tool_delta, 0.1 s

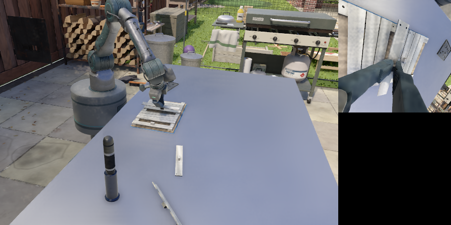R -19 601 1275, 13 88 46, 25 -48 84, 6. Base. Camera 668, 2 45 89, 100 -4 0

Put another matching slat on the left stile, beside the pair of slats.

R499502516499502496498 B500500500
